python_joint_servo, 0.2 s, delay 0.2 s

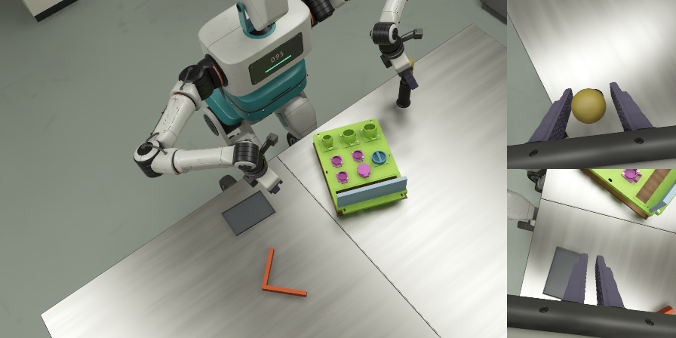R joints 101 58 -81 100 -69 99 -48, 434 -250 169, -5 24 -97, 100 8 -3, 14. L joints 138 60 -127 128 -87 95 -51, 377 347 130, 14 36 -92, 93 -36 0, 62. Torso joints 227. Base. Camera 1211 -631 1663, -49 21 -85, 58 80 -14
right.servo_j([1.764, 1.014, -1.412, 1.746, -1.202, 1.736, -0.841])
right.gripper.move(0.014)
left.servo_j([2.402, 1.044, -2.225, 2.242, -1.515, 1.659, -0.893])
left.gripper.move(0.062)
torso.move(0.227)
base.move(0.000, 0.000, 0.000)

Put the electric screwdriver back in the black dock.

left.servo_j([2.457, 0.999, -2.147, 2.218, -1.399, 1.726, -0.889])
base.move(0.000, 0.000, 0.001)
